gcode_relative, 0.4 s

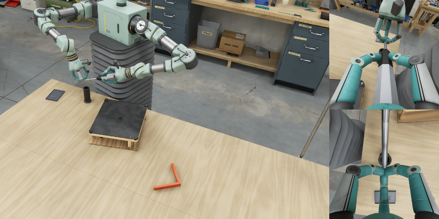R 405 45 148, -14 28 -95, 99 -3 -15, 0, tips 0 -7 133, 6 4 133, -7 4 133. L 347 173 208, 42 -83 -36, -56 -55 61, 22, tips 0 19 145, 12 -8 146, -19 -13 146. Base. Camera 1358 1321 1162, -65 -45 -61, -61 79 8

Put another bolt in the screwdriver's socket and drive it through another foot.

T1 G91 G1 X3.3 Y-7.0 Z-3.6
T1 M100 (thumb) 0.0 -1.0 0.5
T1 M100 (index) 1.6 1.5 1.5
T1 M100 (middle) -1.9 1.4 1.8
T2 G91 G1 X0.0 Y0.0 Z0.0 A0.0 B0.0 C0.0 S7.4
T2 M100 (thumb) 0.0 -1.1 0.0
